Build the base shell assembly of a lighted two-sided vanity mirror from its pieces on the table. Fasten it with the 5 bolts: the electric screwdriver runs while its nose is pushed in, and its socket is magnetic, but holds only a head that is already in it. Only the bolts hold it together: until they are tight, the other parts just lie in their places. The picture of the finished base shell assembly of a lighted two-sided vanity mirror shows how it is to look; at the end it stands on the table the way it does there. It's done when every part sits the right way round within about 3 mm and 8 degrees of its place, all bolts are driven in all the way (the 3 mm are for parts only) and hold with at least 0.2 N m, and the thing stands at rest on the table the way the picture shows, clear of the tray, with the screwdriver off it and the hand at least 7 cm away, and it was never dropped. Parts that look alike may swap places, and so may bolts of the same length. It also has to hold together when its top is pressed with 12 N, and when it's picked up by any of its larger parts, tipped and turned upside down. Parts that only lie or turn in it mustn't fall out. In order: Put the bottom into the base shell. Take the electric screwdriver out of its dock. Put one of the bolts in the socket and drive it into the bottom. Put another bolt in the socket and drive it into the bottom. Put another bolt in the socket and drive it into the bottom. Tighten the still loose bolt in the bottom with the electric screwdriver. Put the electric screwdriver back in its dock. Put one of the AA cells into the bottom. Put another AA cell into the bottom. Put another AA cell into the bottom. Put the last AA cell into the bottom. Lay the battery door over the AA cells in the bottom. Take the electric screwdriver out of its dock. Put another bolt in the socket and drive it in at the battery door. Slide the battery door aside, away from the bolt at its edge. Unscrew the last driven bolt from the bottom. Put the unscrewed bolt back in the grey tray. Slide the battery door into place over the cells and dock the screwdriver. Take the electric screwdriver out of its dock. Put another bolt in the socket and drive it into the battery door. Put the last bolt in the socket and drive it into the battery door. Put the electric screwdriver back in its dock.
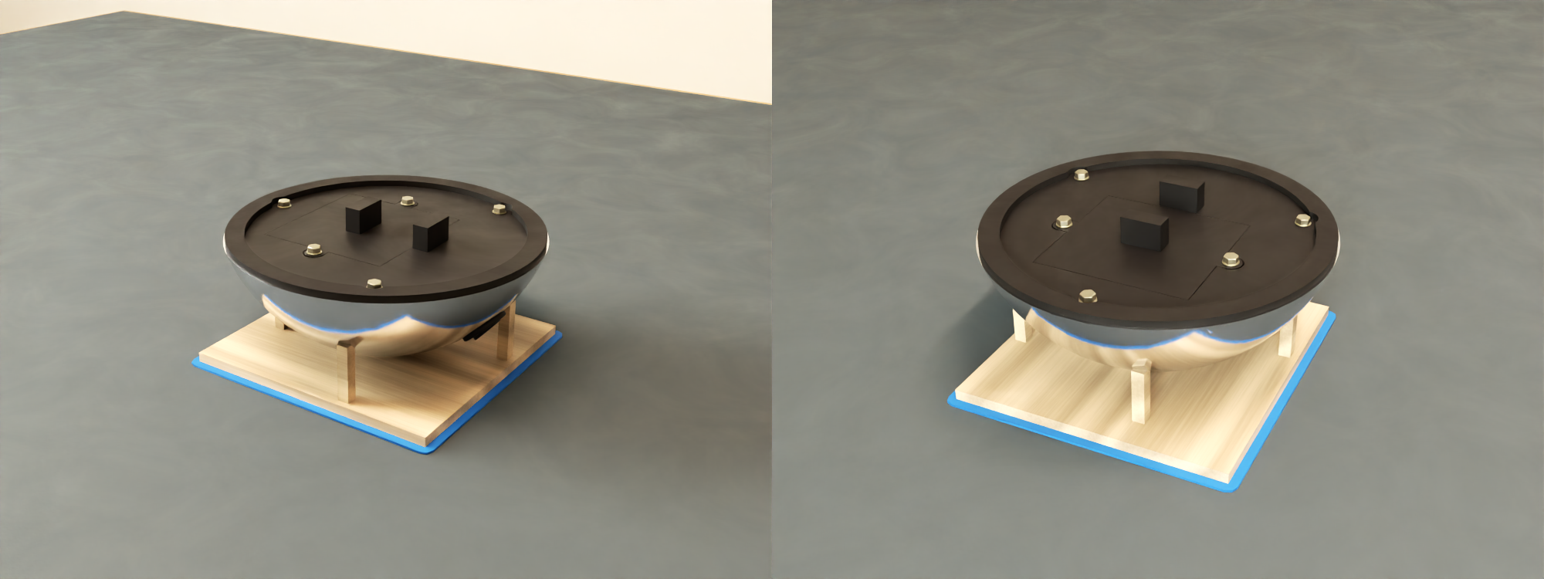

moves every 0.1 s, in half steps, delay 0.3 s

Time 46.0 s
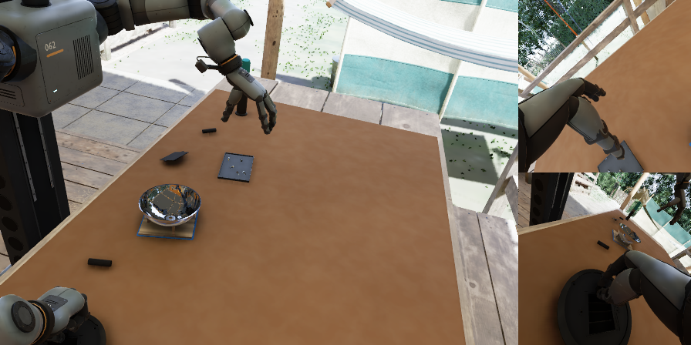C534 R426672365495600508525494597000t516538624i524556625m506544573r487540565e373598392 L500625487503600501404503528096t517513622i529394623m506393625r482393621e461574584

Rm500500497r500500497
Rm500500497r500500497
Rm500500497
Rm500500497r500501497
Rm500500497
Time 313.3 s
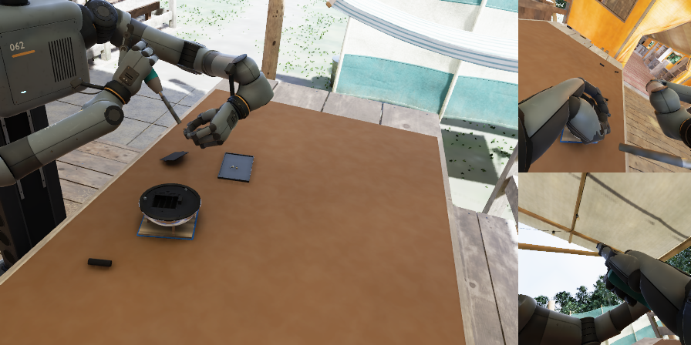C534 R433590515512497599557419491000t570594578i524539586m506532578r488528571e360628404 L463626474410543492484484597000t517460607i524449609m506455565r487458558e456614573

L492508524
L490504519
L491502516t502498500
L494502513
L498498507
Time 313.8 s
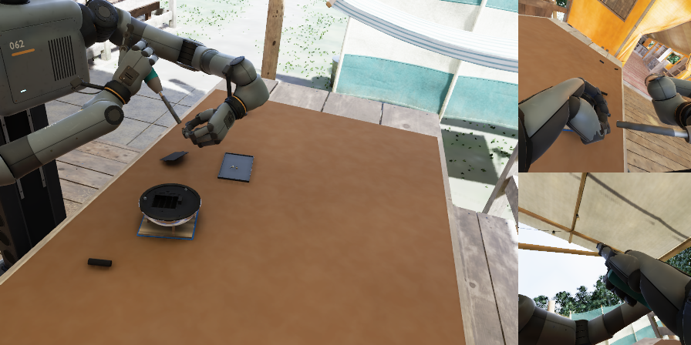C534 R433590515512497599557419491000t570594578i524539586m506532578r488528571e360627404 L461630481410542492484484597000t517460607i524449609m506455565r487458558e454614581

hold
hold
hold
hold
hold
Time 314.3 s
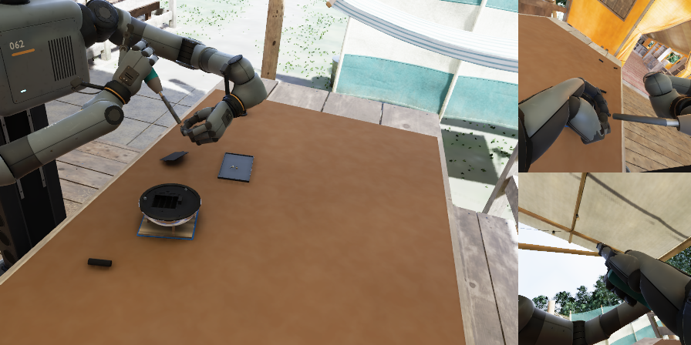C534 R433590515512497599557419491000t570594578i524539586m506532578r488528571e360627404 L460630484410542492484484597000t517461607i524449609m506455565r487458558e453614583

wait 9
L498498501501502504500
L496498501501504508500
L496498501501504508500
L496498501501504508500
L496496501501502508500
L496496501
L496496501
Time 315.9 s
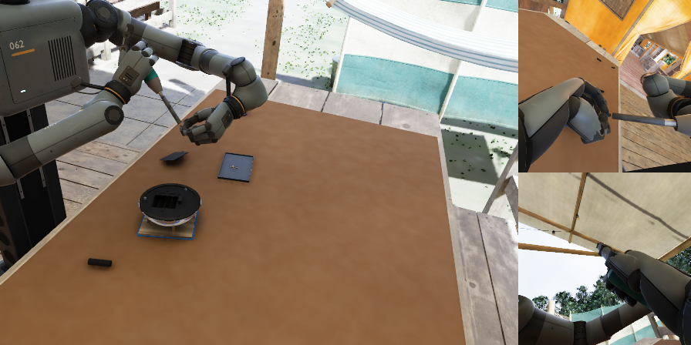C534 R433590515512497599557419491000t570594578i524539586m506532578r488528571e360627404 L460629484408539494486483598000t517461607i524449609m506455565r487458558e453615582

hold
L498498501t501499500
L498498501
hold
hold
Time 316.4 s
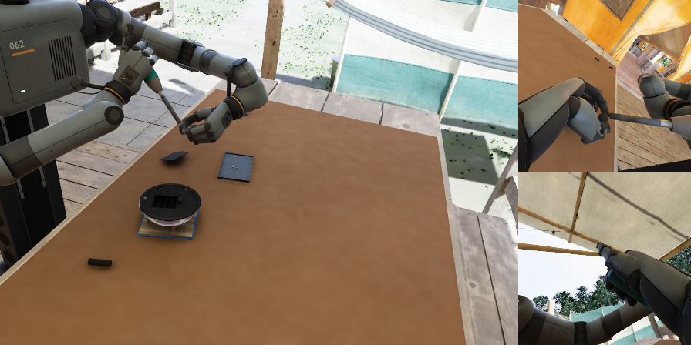C534 R433590515512497599557419491000t570594578i524539586m506532578r488528571e360627404 L459629485407535495488482598000t517461607i524449609m506455565r487458558e453615582

hold
hold
hold
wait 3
L498500501
hold
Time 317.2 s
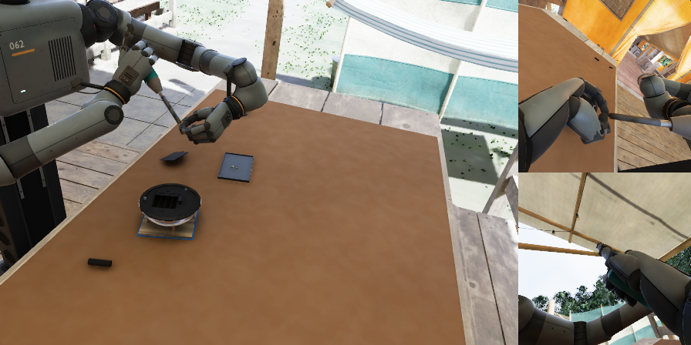C534 R433590515512497599557419491000t570594578i524539586m506532578r488528572e360627404 L459628485407535495488482598000t517461607i524449609m506455565r487458558e453615582

L496500501499500498500
L496500501498498494500
L496498501499496490500
L498498501499496485500
L498496501498494484500
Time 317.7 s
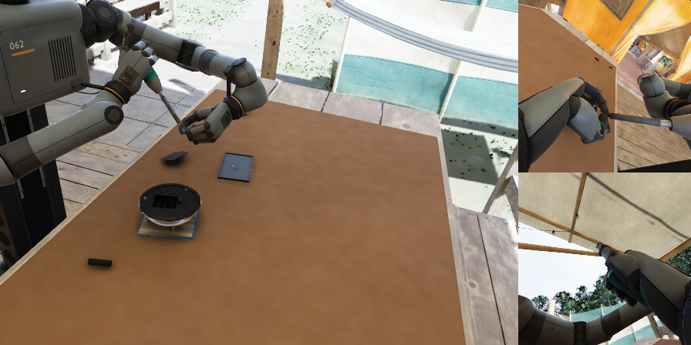C534 R433590515512497599558419491000t570594578i524539586m506532578r488528572e360627404 L459629485407536495488482598000t517461607i524449609m506455565r487458558e453615582

L501496502497492480500
L501494502496490478500
L501494502496492482500
L499496503498496488500
L500498500500498494500
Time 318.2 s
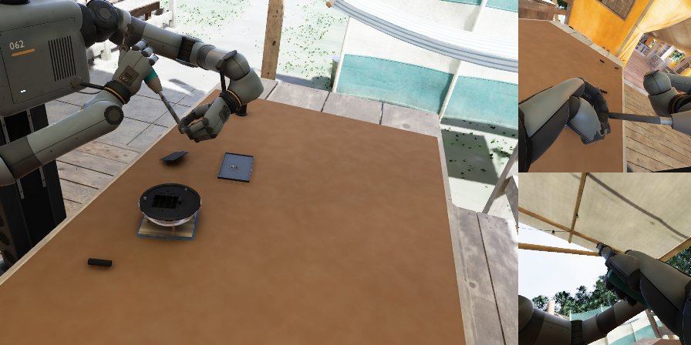C534 R433590515512497599558419491000t570594578i524539586m506532578r488528571e360627404 L458629485413548490481486597000t517461607i524449609m506455565r487458558e452613587

hold
hold
L498500501
hold
hold
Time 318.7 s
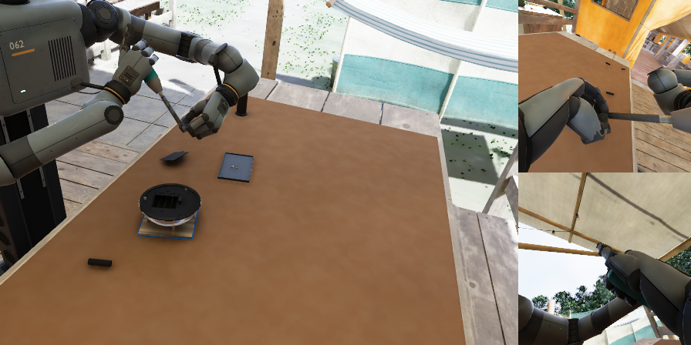C534 R433590515512497599557419491000t570594578i524539586m506532578r488528571e360627404 L459629485419556485475489596000t517461607i524449609m506455565r487458558e451611590

L498500501498498501500
L499500503495494504500
L499498503491490505500
L499498503487484507500
L499500503484480510500e478508533
L499500504481478513500
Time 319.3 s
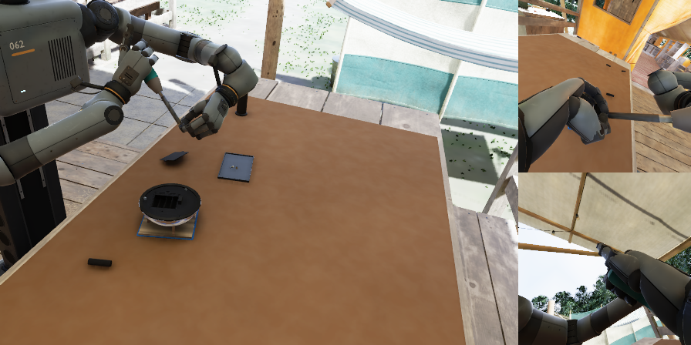C534 R433590515512497599558419491000t570594578i524539586m506532578r488528571e360627404 L459629485418554482473491596000t517461607i524449609m506455565r487458558e450612591

R500498500499500498500 L499502504479476514500
L499502503481476513500
L499502503483480510500
L499500503486484509500
L498500501490488508500
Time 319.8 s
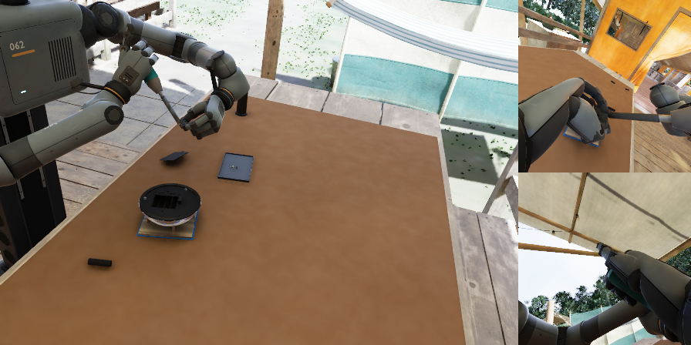C534 R433590515512497599557419490000t570594578i524539585m506532578r488528571e360628404 L459628484420540455453504588000t517461607i524449609m506455565r487458558e442616601

hold
hold
hold
hold
hold
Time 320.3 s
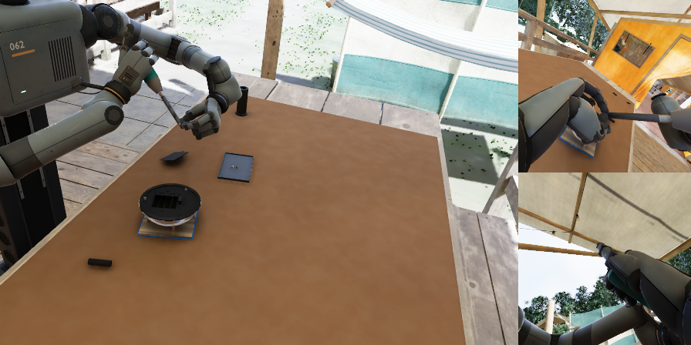C534 R433590515512497599557419490000t570594578i524539585m506532578r488528571e360628404 L459628484423532445445508583000t517461607i524449609m506455565r487458558e438619604

hold
L498500501496496501500
L498500501493490505500
L497500503490486508500
L497500503484482510500
L496500501481478511500
L496502501479476514500e459530517
L496502501481476513500
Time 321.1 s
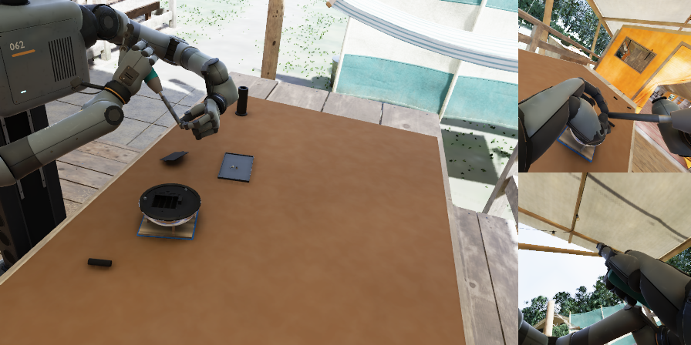C534 R433590515512497599557419490000t570594578i524539585m506532578r488528571e360628404 L459628484425527439440510579000t517461607i524449609m506455565r487458558e435621606

L496502501481478511500
L496500501484482510500
L496500501490486508500
L498500501495492504500t501498500
hold
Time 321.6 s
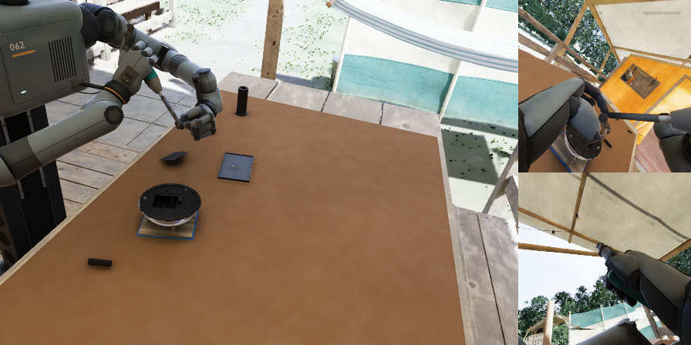C534 R433590515512497599557419490000t570594578i524539585m506532577r488528571e360628404 L459628484438507422423515562000t517461607i524449609m506455565r487458558e424629609

hold
R498500501
hold
hold
L498500501496498501500
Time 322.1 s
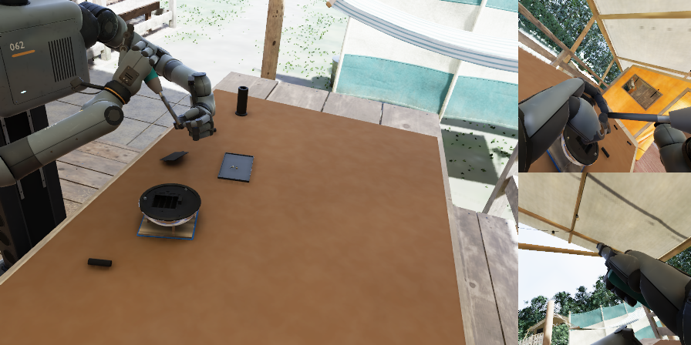C534 R433590515512497599557419490000t570594578i524539585m506532577r488528571e360628404 L458628484444501417419515556000t517461607i524449609m506455565r487458558e420632609

L498500501492494503500
L498500501489488506500
L496500501486482509500e450538490
L496500501483478512500
L496500501481476513500
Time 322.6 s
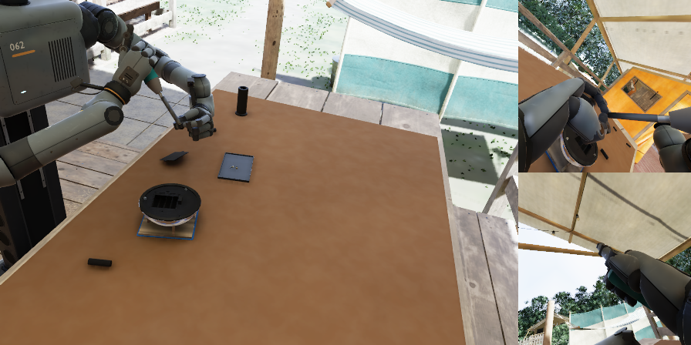C534 R433591515512497599557419490000t570594578i524539585m506532577r488528571e360628404 L458628484446497416417516553000t517460607i524449609m506455565r487458558e416636608

L496502501481476511500
L496500501481478511500
L496500501484482510500
L498500501488486508500
L498500501491490505500
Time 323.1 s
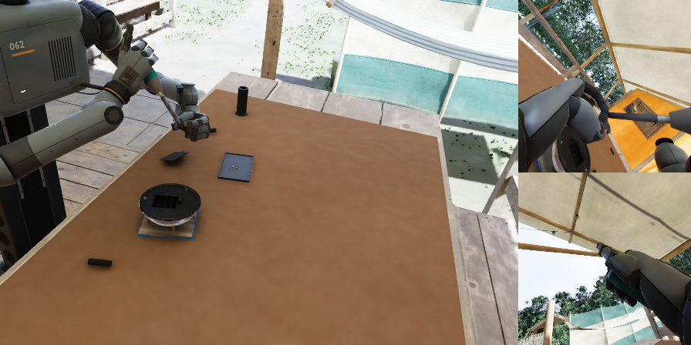C534 R433590515512497599557418490000t570594578i524539585m506532577r488528571e360628404 L459628484464480409407514534000t517460607i524449609m506455565r487458558e402646604

hold
hold
L500498500
hold
hold
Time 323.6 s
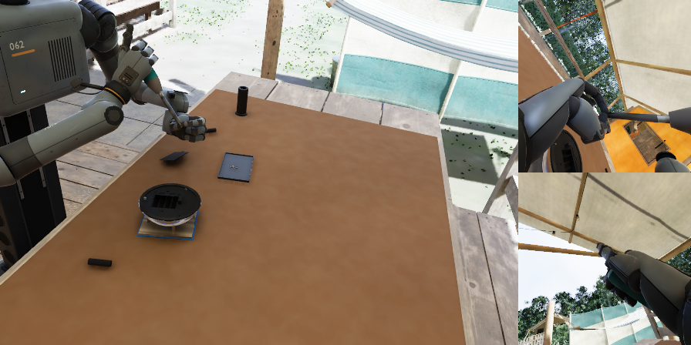C534 R433590515512497599557418490000t570594578i524539585m506532577r488528571e360628404 L459627484476469408403511521000t517460607i524449609m506455565r487458558e391652598

Lt501499500
L499502498t501500500i500503498m500501501r500500501
L501504497i500502498m500501502r500500502
Lm500501503r500501503
R498496501 L502504499i500501499m500500503r500501503
L502504499m500500504r500501503
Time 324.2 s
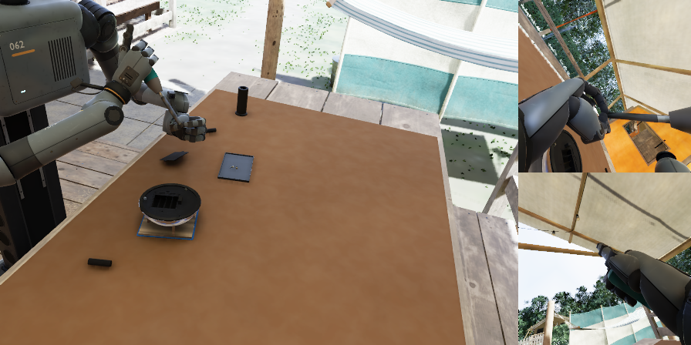C534 R433591515512497599557418490000t570594578i524539585m506532577r488528571e360628404 L459628484476468408403511522000t517460607i524449609m506456566r487458558e391652598

L504504499r500500503
L505508496m500500503r500500502
L511508494
L520504495r500500501
L525500499
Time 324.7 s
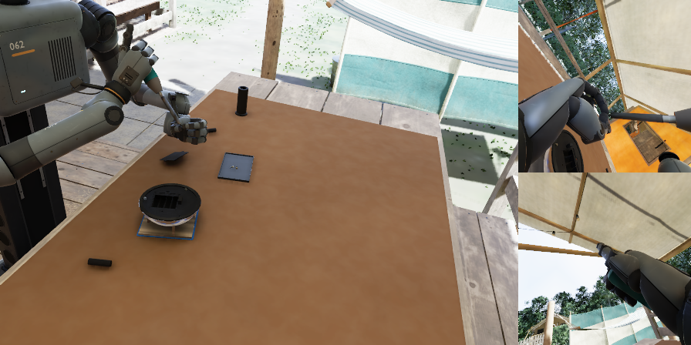C534 R433590515512497599557419490000t570594578i524539585m506532577r488528571e360628404 L460629483476469408403511522000t518461607i524449608m506456571r487459563e392653596

L496500501
hold
L489498500
hold
hold
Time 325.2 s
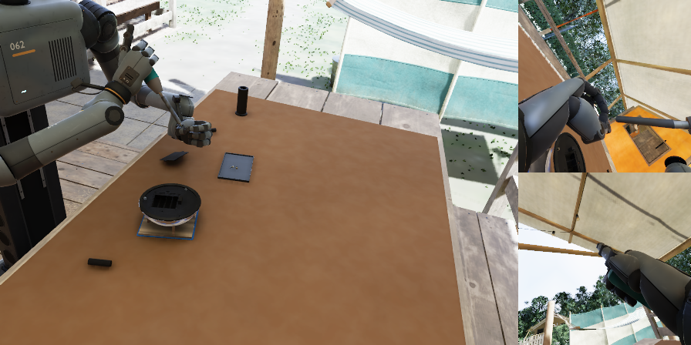C534 R433590515512497599557419490000t570594578i524539585m506532577r488528571e360628404 L462630483476469408403511522000t518460607i524449608m506456572r487459564e393653595

hold
hold
hold
L498500501
L496502501
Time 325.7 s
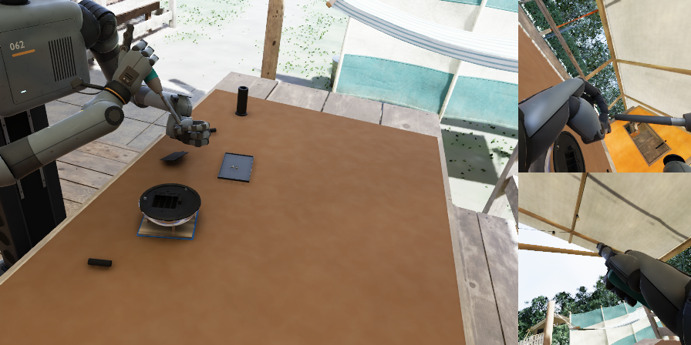C534 R433590515512497599557418490000t570594578i524539585m506532577r488528571e360628404 L461630483476469408403511522000t518460607i524449608m506456572r487459564e393653595

L503502503
L516500503
L524496502
L525492504
L523490505
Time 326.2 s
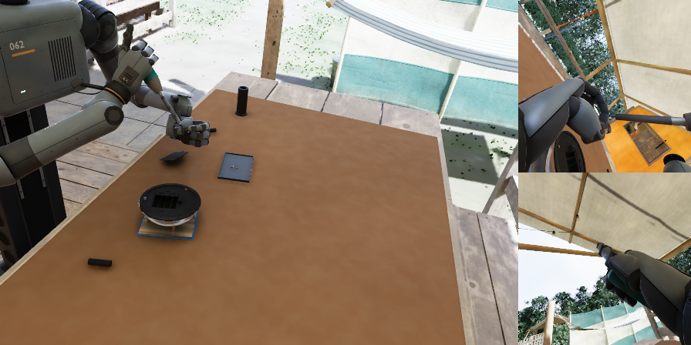C534 R433590515512497599557418490000t570594578i524539585m506532577r488528571e360628404 L462630483476469408403511522000t518460607i524449608m506456572r487459564e392653595

L521490505
L515492505
hold
hold
hold
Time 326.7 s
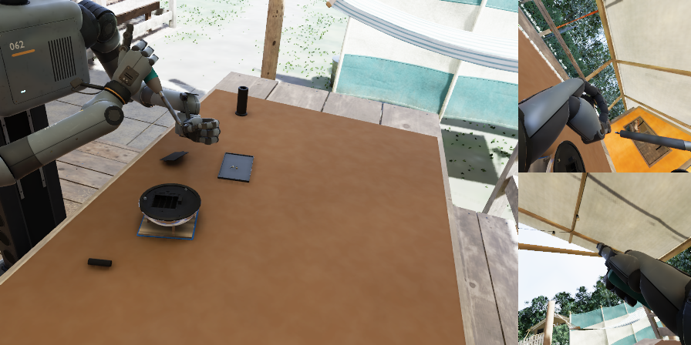C534 R433590515512497599557418490000t570594578i524539585m506532577r488528571e360628404 L468628484476469408403511522000t518460607i524449608m506456572r487459564e397653595

hold
hold
hold
hold
hold
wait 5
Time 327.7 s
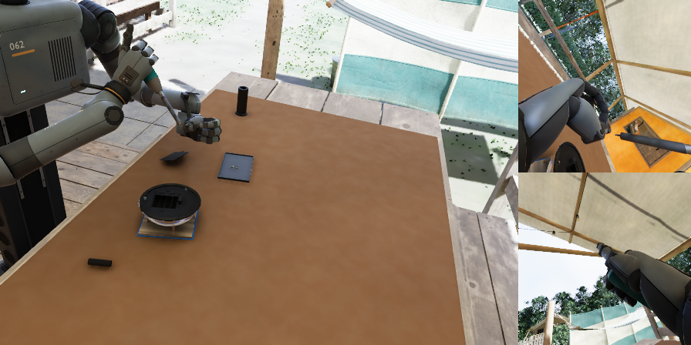C534 R433590515512497599557418490000t570594578i524539585m506532577r488528571e360628404 L469628484476469408403511522000t518460607i524449608m506456572r487459564e398653595

hold
hold
hold
hold
hold
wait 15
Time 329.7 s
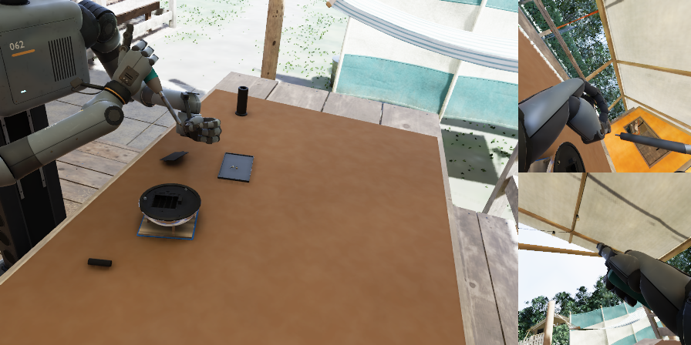C534 R433590515512497599557418490000t570594578i524539585m506532577r488528571e360628404 L469628484476469408403511522000t518460607i524449608m506456572r487459564e398653595

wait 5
L500500500499502498500
R502498495501502504500 L502500499503504497500t501494497i500506497r500500499
R507498485505502509500 L503502497508504493500t501489494i499510494m500500498r500500498
R516500469508504512500 L508504493513506489500t501492495i499507495m500500499r500500499
R527504452510506516500 L512508487516508486500t501497498i500501498m500500501r500501502
R537510436510506517500 L517512481519508483500t500504501i500493501m500500504r500501504
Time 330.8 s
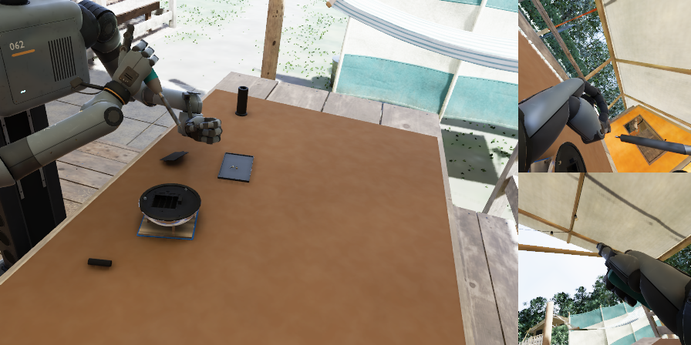C534 R434590514513495599559420489000t570594578i524539585m506532577r488528571e360628404 L469628484474471408404513524000t518459607i524450608m506456572r487459564e399652595

R543512425513506519500 L521516476522510479500t500503501i500496501e569466509
R548514419513506519500 L525518470526510478500t500507501i501493501
R550516419513506519500 L529520468525510476500t500503501i500497501
R550518419514506521500 L530522466525508476500t500504501i500495501
R548518419514506521500 L529524462525508474500i500497500
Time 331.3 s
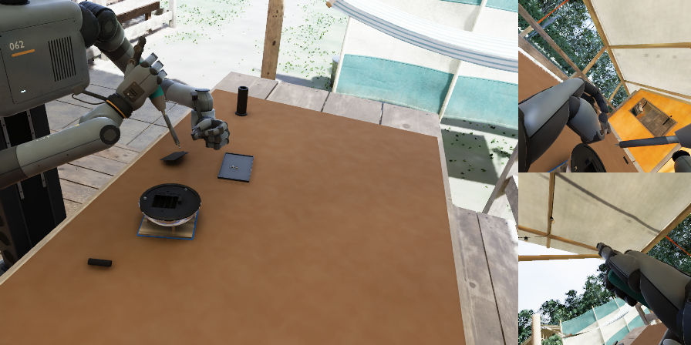C534 R445593496520486597571434476000t570594579i524539585m506532577r488528571e353626401 L473633478462495407409523536000t517462607i525446609m506456574r487460567e416644598

R547518417513506519500 L529526462525506474500t500502500
R548518419513506519500 L527526463525506474500
R548520419513506519500 L528528460525504474500
R543518423513504519500 L528530458524504472500
R537516432513504519500 L525530457524502472500
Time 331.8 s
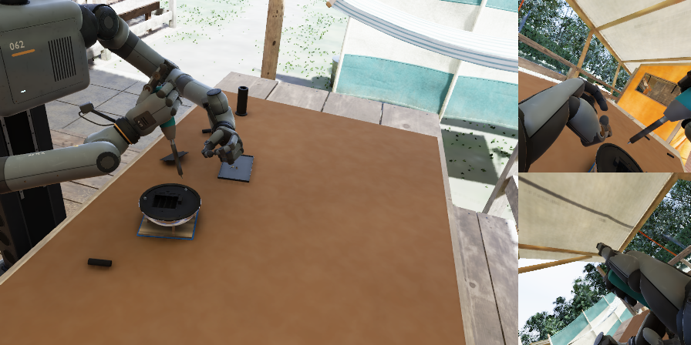C534 R460599473528477593581453464000t570594579i524539585m506532577r488528571e351620397 L481641468458525413419533549001t517466608i525441609m506456575r487460567e433636592

R534516441512506517500 L523532458524502472500
R530514453509504514500 L521534458525500474500e548454468
R524514462507504514500 L521536457524498472500
R514510474507504513500 L521536458524496472500
R507508485505502509500 L519538457524496472500
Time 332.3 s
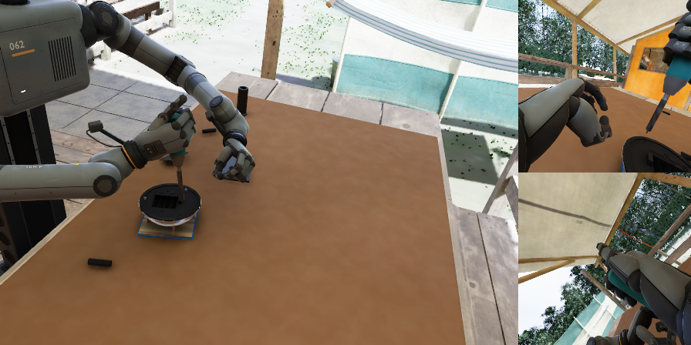C534 R471604455535471589585471457000t570594579i524539585m506532577r488528571e352616395 L488652457465554423430540560001t517466608i525441609m506456575r487460567e446628583

R502502495502500506500 L517536460525496474500
L514536461523494475500
L509530465520494478500
L505526473519492481500
L503520480515492484500
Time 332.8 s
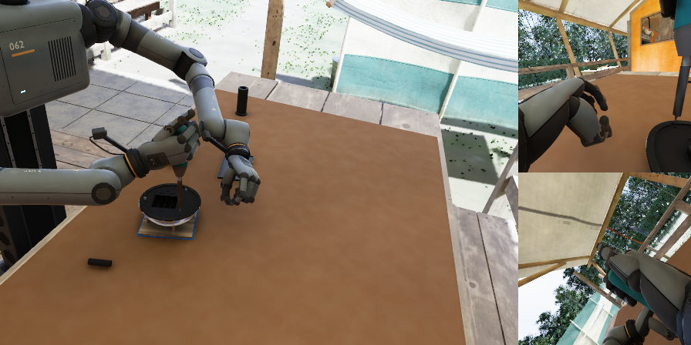C534 R473606450538469587587479454000t570594579i524539585m506532577r488528571e352615395 L494662447481575436438541567001t517466608i525441609m506456575r487460567e454620574

L501516485512492487500
L501510491509494488500
L499504496507496491500
hold
L498498501502498499500
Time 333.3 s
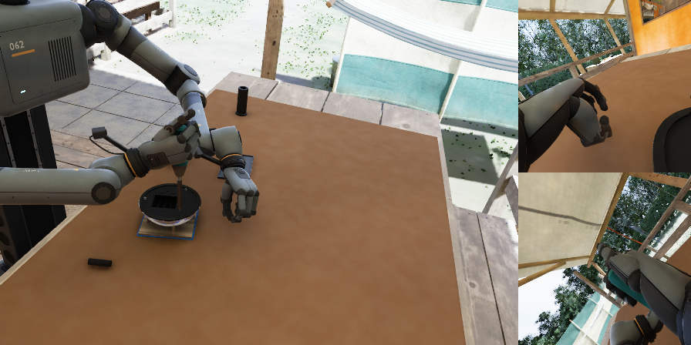C534 R473606450539469587586479454000t570594579i524539585m506532577r488528571e352615395 L496669441497585448440540569001t517466608i525441609m506456575r487460567e449631564

L500500500
hold
hold
hold
hold
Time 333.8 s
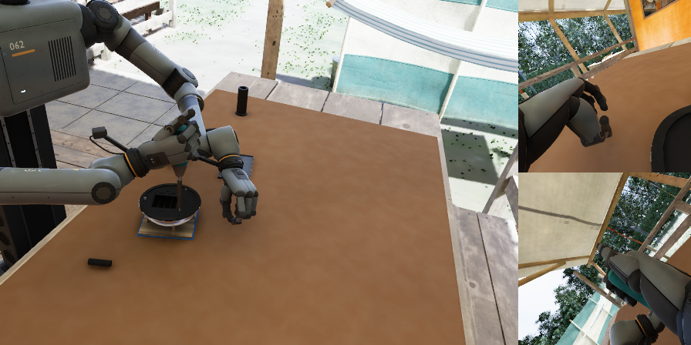C534 R474606450539469587587479454000t570594579i524539585m506532577r488528571e352615395 L496669441500587451440539569001t517466608i525441609m506456575r487460567e448633562

hold
hold
hold
hold
hold
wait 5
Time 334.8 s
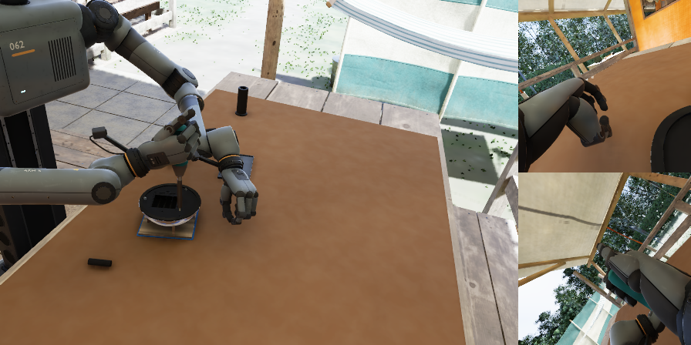C534 R473606451539469587587479454000t570594579i524539585m506532577r488528571e352615395 L496669441500587451440539569001t517466608i525441609m506456575r487460567e448633562

hold
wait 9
R498500501
R498504501
R499508498
R499508498501500502500
